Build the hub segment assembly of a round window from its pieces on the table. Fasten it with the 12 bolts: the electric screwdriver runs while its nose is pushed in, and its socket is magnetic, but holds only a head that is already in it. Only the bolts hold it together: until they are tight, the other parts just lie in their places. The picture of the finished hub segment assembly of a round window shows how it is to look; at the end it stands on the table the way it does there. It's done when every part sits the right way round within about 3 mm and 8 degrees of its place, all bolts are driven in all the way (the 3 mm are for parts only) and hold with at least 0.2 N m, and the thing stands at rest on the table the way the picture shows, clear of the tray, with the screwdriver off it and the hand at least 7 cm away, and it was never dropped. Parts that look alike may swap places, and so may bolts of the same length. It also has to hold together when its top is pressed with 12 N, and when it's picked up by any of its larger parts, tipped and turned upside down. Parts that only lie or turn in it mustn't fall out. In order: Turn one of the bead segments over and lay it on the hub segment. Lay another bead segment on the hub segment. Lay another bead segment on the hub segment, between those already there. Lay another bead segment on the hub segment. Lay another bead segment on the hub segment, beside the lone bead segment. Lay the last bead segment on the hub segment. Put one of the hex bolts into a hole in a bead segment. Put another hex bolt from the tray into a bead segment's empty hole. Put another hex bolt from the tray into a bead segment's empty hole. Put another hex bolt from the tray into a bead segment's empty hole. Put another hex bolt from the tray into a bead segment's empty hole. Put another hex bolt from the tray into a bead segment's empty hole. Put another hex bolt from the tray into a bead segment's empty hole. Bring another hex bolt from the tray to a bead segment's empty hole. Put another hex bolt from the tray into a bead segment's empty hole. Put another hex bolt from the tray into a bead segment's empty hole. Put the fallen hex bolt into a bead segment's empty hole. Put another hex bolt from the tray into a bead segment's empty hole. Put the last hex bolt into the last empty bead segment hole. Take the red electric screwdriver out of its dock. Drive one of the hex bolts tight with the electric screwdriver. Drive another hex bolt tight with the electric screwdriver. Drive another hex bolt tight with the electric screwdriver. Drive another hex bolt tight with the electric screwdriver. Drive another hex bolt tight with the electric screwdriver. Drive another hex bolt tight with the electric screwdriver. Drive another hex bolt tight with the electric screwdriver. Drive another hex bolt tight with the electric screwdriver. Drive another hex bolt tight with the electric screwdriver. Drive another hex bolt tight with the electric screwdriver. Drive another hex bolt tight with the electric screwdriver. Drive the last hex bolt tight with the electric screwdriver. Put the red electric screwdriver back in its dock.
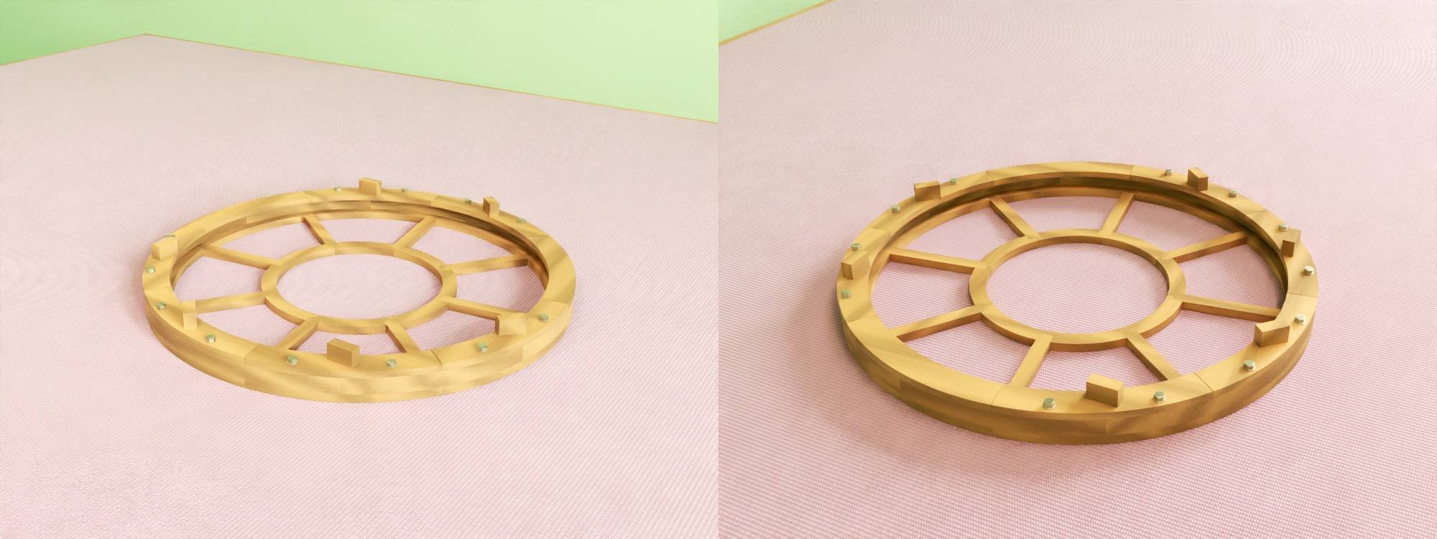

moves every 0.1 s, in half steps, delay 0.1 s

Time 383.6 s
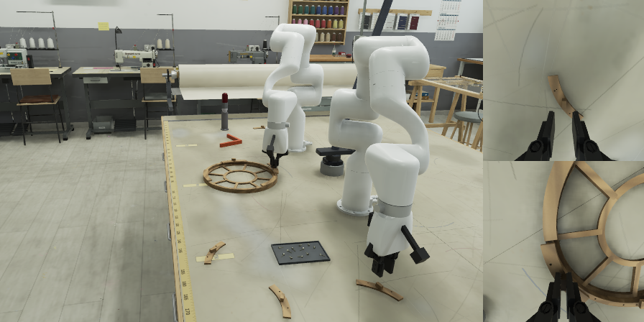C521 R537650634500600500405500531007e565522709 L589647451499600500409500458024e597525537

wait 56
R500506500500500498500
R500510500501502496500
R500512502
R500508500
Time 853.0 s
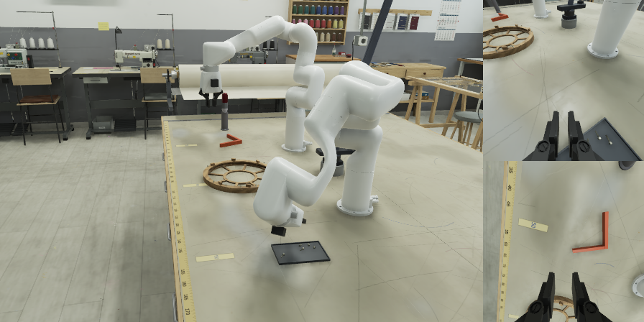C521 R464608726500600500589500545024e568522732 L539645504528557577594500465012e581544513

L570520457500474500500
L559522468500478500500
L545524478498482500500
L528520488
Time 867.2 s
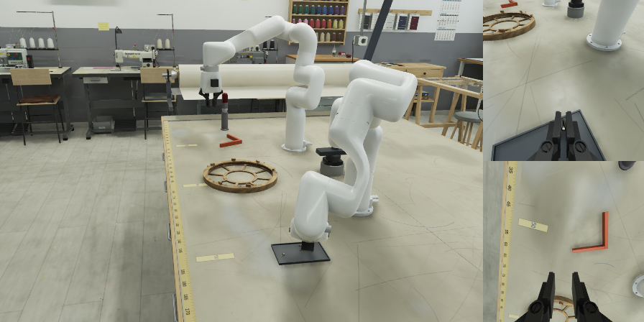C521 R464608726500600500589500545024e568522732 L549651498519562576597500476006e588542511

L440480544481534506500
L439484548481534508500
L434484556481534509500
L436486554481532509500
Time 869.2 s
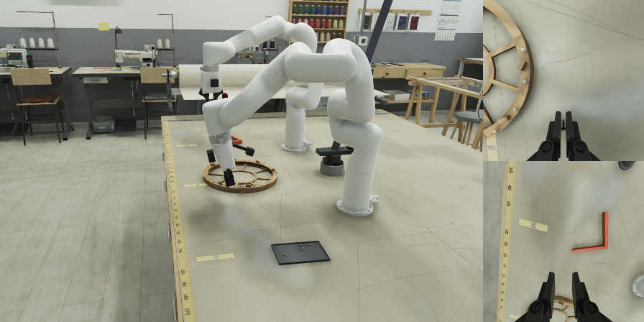C521 R464608726500600500589500545024e568522732 L491642571519598501515498401006e570530547

L468500585498528518500
L470500587500528518500
L472500587502528518500
L476502588502528518500
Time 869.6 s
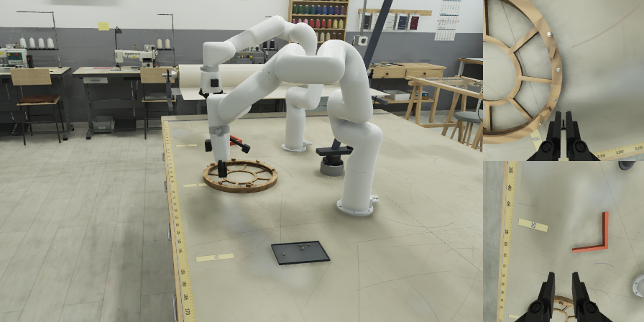C521 R464608726500600500589500545024e568522732 L484642590506600498493498400006e566532550

L476502590504530519500
L479504596504532519500
L482504592506530519500
L488506591506530519500
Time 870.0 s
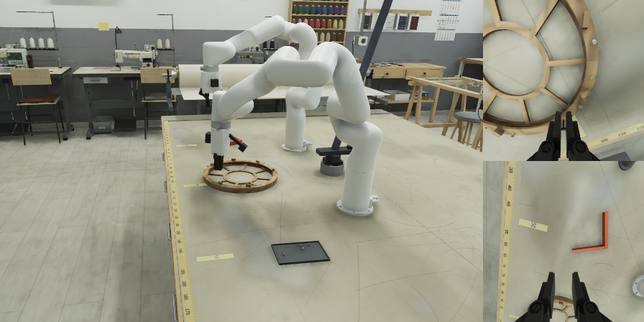C521 R464608726500600500589500545024e568522732 L479643609493600500471498404006e562534554

L490506591508530519500
L494506590508530517500
L496510590510530517500
L500516587510530515500
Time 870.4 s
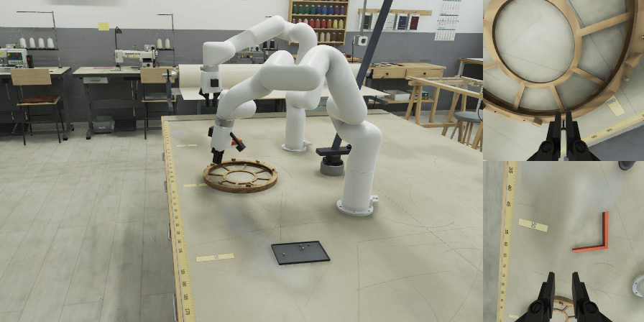C521 R464608726500600500589500545024e568522732 L477644629481598508451498413006e557537558

L501518581510530515500
L499520568512528516500
L501518555511524512500
L499518534507516507500
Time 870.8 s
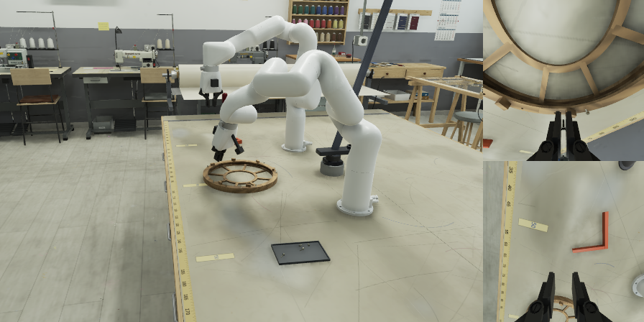C521 R464608726500600500589500545024e568522732 L478648646473594521434498425006e552542562

L497516520
L499512510
L499506504
hold
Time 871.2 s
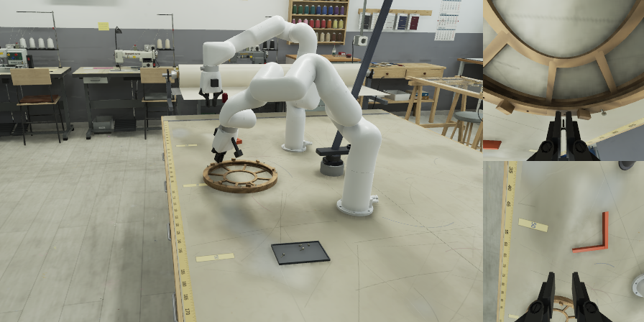C521 R464608726500600500589500545024e568522732 L478651650473593524430498428006e549545564

hold
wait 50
L500502500
L500504498
L500506498
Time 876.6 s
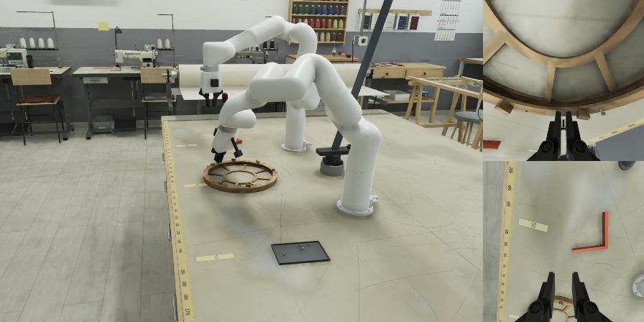C521 R464608726500600500589500545024e568522732 L477651650473593524430498428006e549545564

L500504498
L500504500
L500502500
L500504500
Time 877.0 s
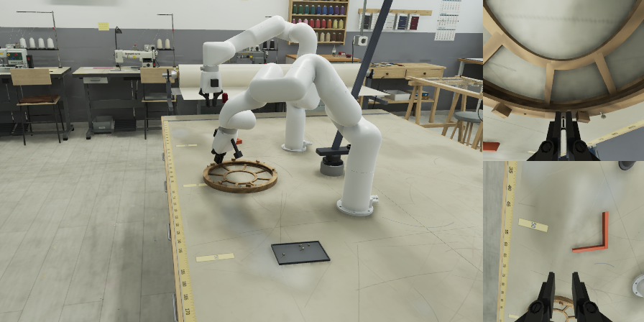C521 R464608726500600500589500545024e568522732 L477652649473593524430498428006e548546564

L502504500
hold
L500502502
hold
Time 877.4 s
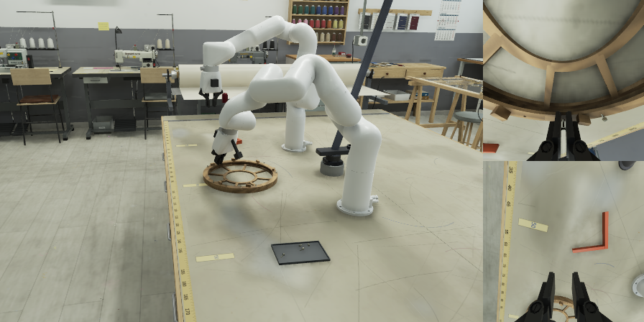C521 R464608726500600500589500545024e568522732 L478653649473593524430498428006e548546564

L498502500
hold
hold
L500502500
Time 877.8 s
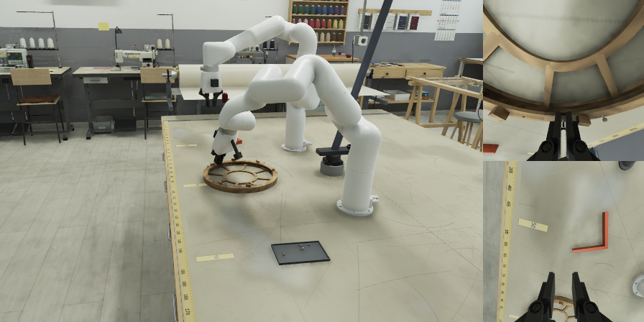C521 R464608726500600500589500545024e568522732 L477653649473593524430498428006e548546565

hold
hold
L502500500
hold
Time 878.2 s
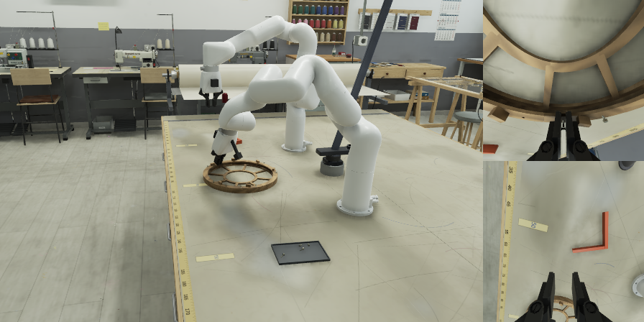C521 R464608726500600500589500545024e568522732 L477653649473593524430498428006e548546565

hold
hold
hold
hold
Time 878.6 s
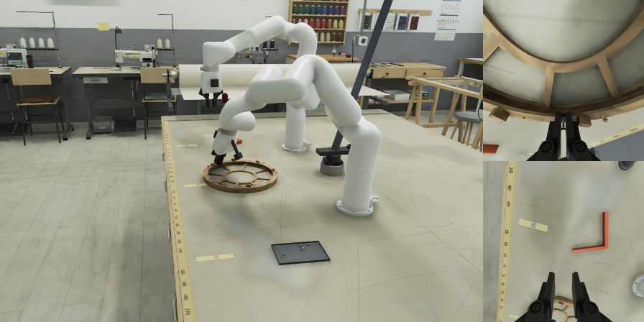C521 R464608726500600500589500545024e568522732 L477654649473593524430498428006e548546565

hold
hold
hold
hold
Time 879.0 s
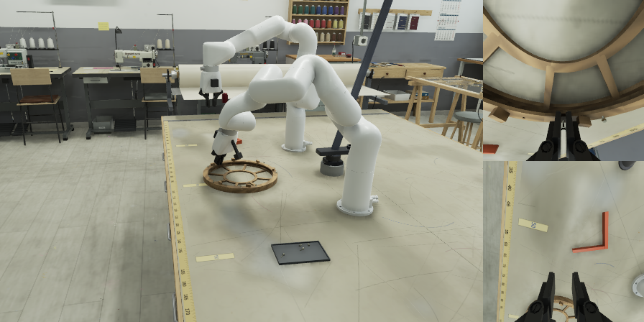C521 R464608726500600500589500545024e568522732 L477654649473593524430498428006e548546565

hold
hold
hold
hold
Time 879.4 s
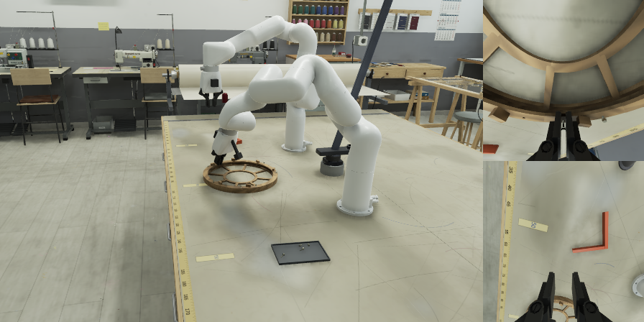C521 R464608726500600500589500545024e568522732 L477654649473593524430498428006e548546565

hold
hold
hold
hold
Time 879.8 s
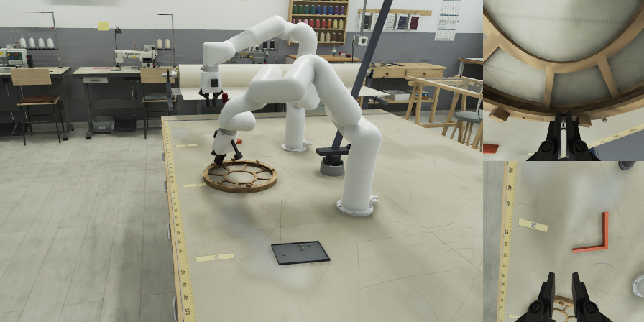C521 R464608726500600500589500545024e568522732 L477654649473593524430498428006e548546565

hold
hold
hold
hold
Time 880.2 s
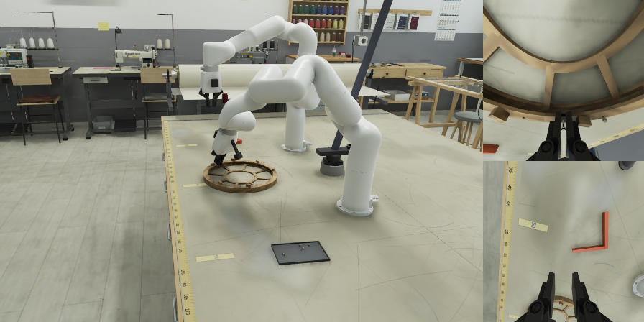C521 R464608726500600500589500545024e568522732 L477654649473593524430498428006e548546565

hold
hold
hold
hold
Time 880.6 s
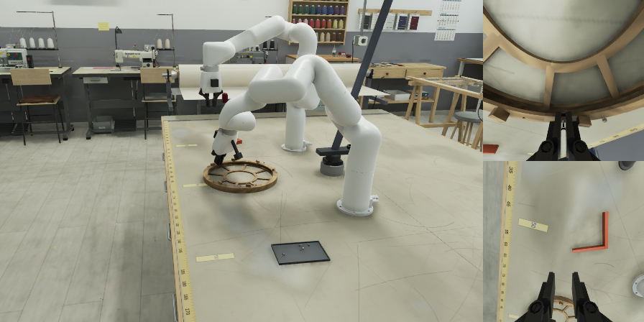C521 R464608726500600500589500545024e568522732 L477654649473593524430498428006e548546565

hold
hold
hold
hold
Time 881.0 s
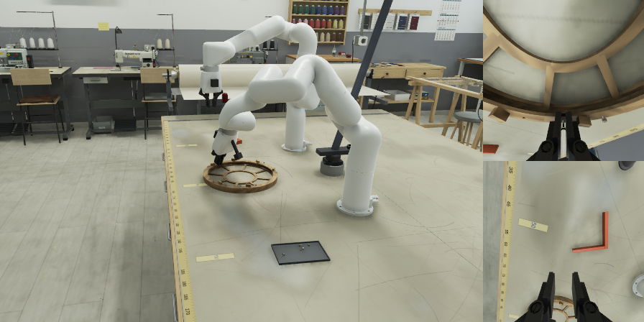C521 R464608726500600500589500545024e568522732 L477654649473593524430498428006e548546565

hold
hold
hold
hold
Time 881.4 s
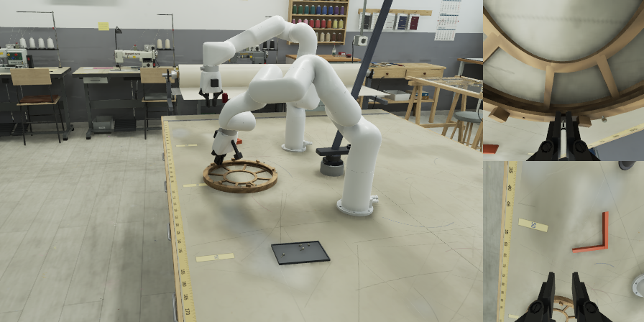C521 R464608726500600500589500545024e568522732 L477654649473593524430498428006e548546565

hold
hold
hold
hold
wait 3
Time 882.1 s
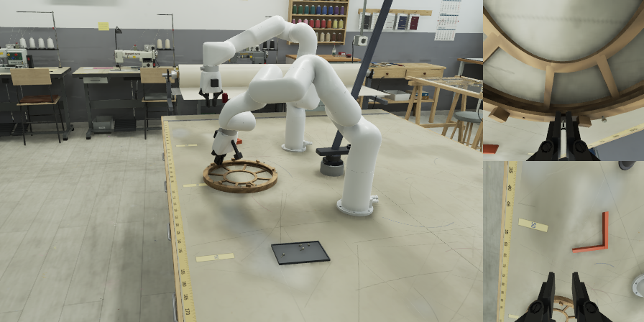C521 R464608726500600500589500545024e568522732 L477654649473593524430498428006e548546565

hold
hold
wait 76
L500502500500500500515
L500502500500500500506
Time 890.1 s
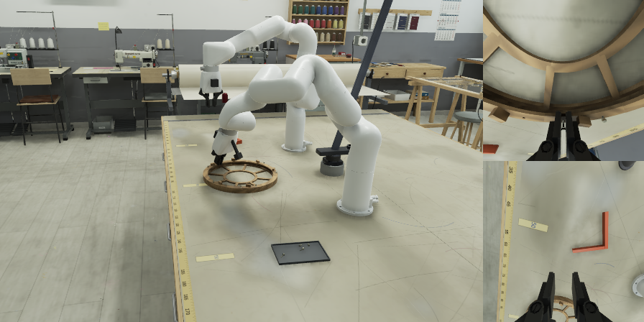C521 R464608726500600500589500545024e568522732 L477654649473593524430498428006e548546565

L500500500
hold
L498496498
L499490494
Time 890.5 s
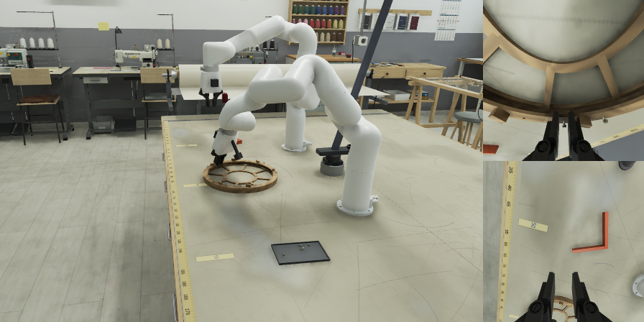C521 R464608726500600500589500545024e568522732 L477654649473593524430498428012e548546565

L498482484
L498476469498496498500
L495476447495488495500
L495480429491478491500
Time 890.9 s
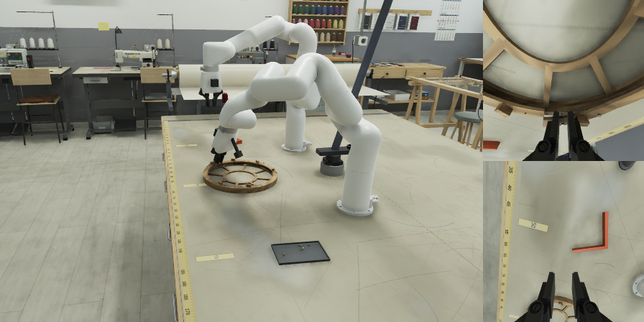C521 R464608726500600500589500545024e568522732 L477650646473593524431498428012e550544562

L497480419492472487500
L504482414490470485500
L505488406490470483500
L508490408490470483500
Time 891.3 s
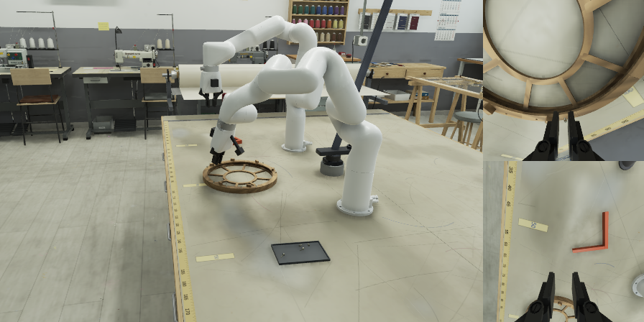C521 R464608726500600500589500545024e568522732 L477646629477596513446498416012e556538558

L511488405492468483500
L516488411494472483500
L519490406494470483500
L521492406494470481500
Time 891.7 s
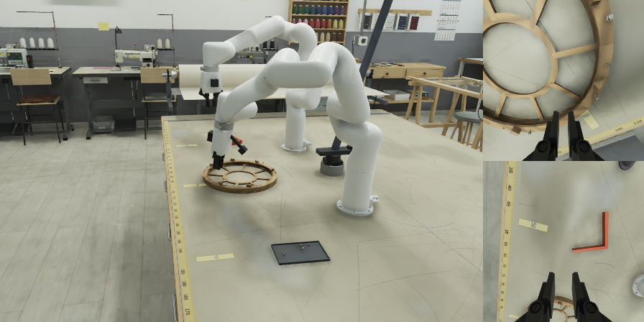C521 R464608726500600500589500545024e568522732 L479644610487599503465499406012e562534553

L524496410494470481500
L522496410496470481500
L526496409496470481500
L528498411498472482500
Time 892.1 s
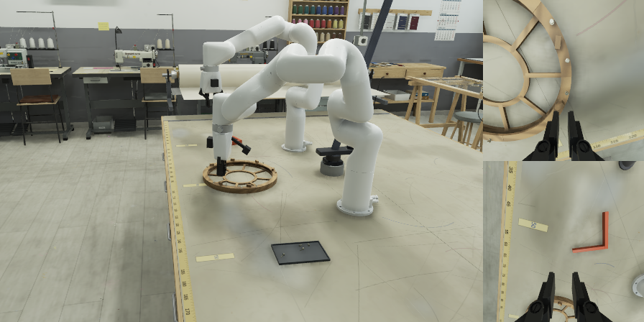C521 R464608726500600500589500545024e568522732 L484642590500600499486499401012e568531550

L530496415500472482500
L532498415500470482500
L533498418500470482500
L538500416502470482500
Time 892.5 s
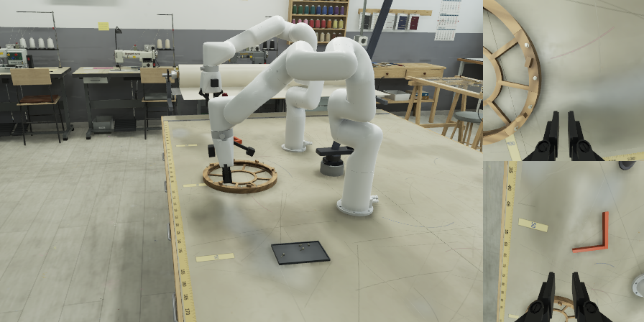C521 R464608726500600500589500545024e568522732 L490641572513599500508499400012e573529548

L538500414504470482500
L539498420504470482500
L545500419507468481500
L549500424509468481500
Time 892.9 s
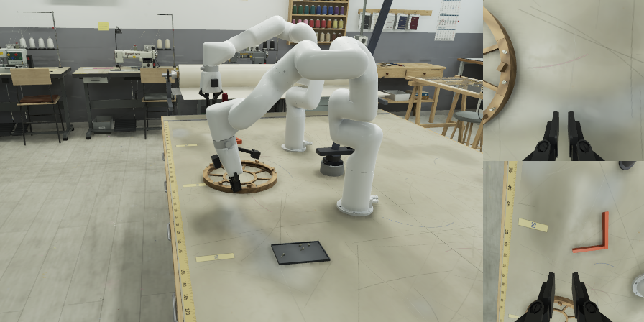C521 R464608726500600500589500545024e568522732 L499641554525597506530499405012e576528545

L553502424509468481500
L552504426508468483500
L550504430510470485500
L554504429512468483500
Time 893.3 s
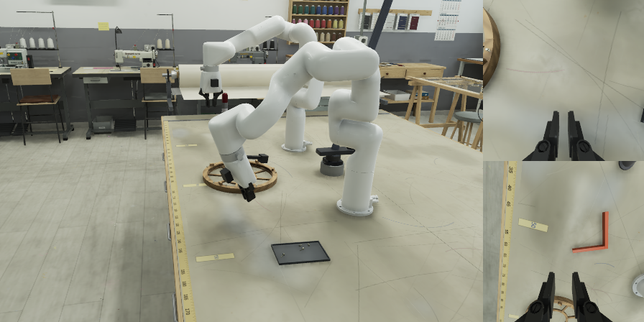C521 R464608726500600500589500545024e568522732 L509642538534592519551499414012e578528541

L556504429512466483500
L555504439514468484500
L555504439514466486500
L559506439516466486500
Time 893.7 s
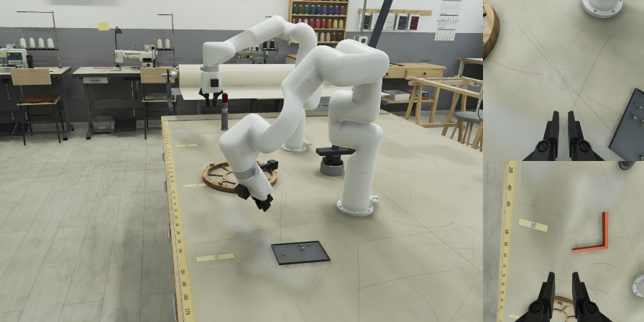C521 R464608726500600500589500545024e568522732 L521642524537585536570499429012e580530535

L558508443518466488500
L558508443518464488500
L560508444520462489500
L559512449521464491500
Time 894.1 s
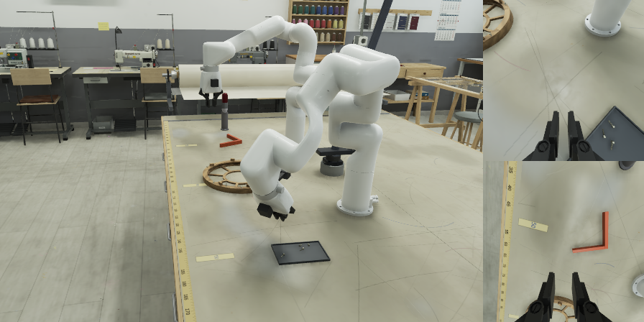C521 R464608726500600500589500545024e568522732 L533644511533577555587499450012e583533527

L559516453521462493500
L556518457521462493500
L549520466521466495500
L538520475519472496500
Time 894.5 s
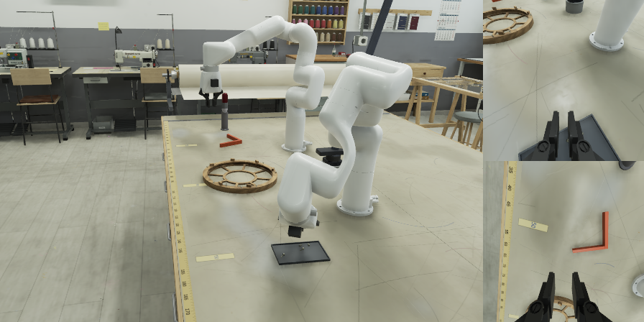C521 R464608726500600500589500545024e568522732 L546647501519565574597500476012e587538517

L526520483512480498500
L513518492
L504514497
L502508498
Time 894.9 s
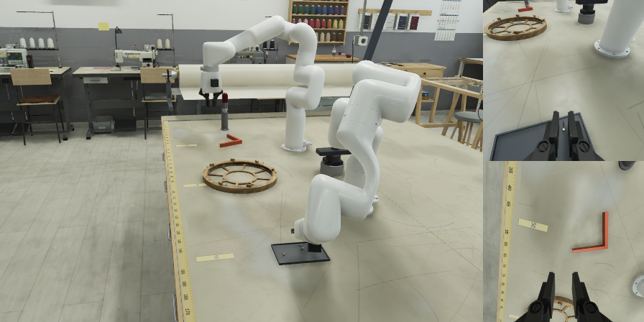C521 R464608726500600500589500545024e568522732 L552651497508557582600499491012e590543510

hold
hold
L500500502
hold
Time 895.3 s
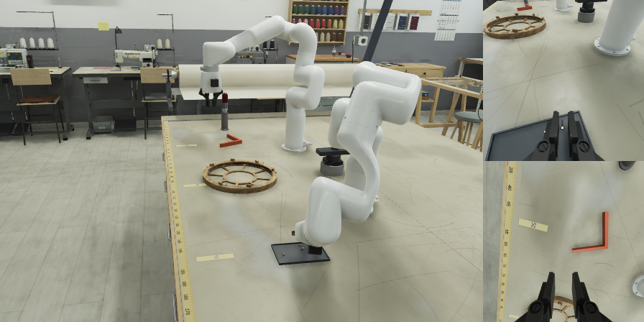C521 R464608726500600500589500545024e568522732 L552652496508557581600499490012e590543510

hold
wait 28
L500502502500498500500
L500506502500496500500
L499510504500496500500
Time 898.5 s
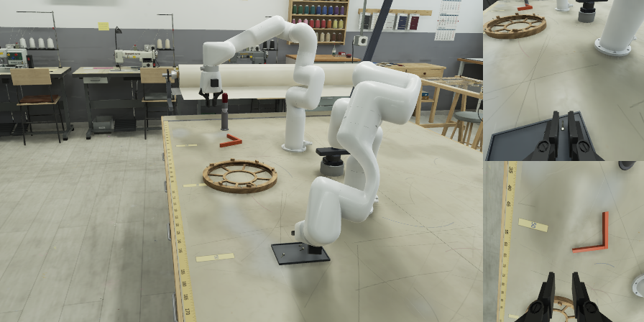C521 R464608726500600500589500545024e568522732 L552652497508557582600499491012e590543510

L499512504500496500500
L499512504
L500510500
L500510500
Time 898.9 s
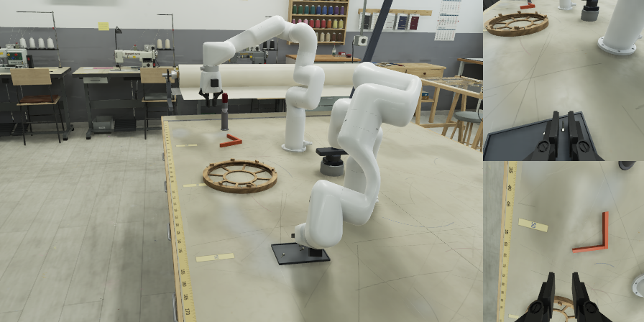C521 R464608726500600500589500545024e568522732 L552655498506557582600499493012e590544510

L498508500
L498506500
L500504500
L500504500
